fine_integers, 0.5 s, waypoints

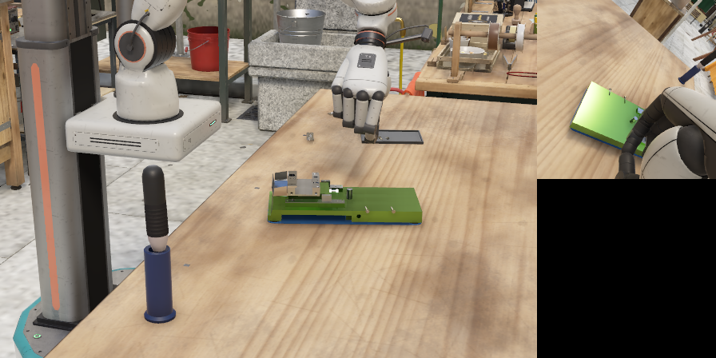R 641 -186 861, -1 1 -100, 5 -100 -1, 0, tips 25 59 154, 27 75 156, 9 63 95, -14 59 84, -30 58 77. Base. Camera 951 -1918 1415, -27 90 -34, 96 29 0
64097,-18642,86119,-31295,-776,160,0,2457,5862,15418,2660,7452,15586,901,6263,9477,-1409,5917,8447,-3031,5773,7673,0,0,0

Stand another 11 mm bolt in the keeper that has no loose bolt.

60736,-29896,86342,-31288,-2432,82,0,2478,6121,15297,2670,7206,15460,891,6284,9518,-1443,5960,8379,-2982,5777,7695,0,4,-3
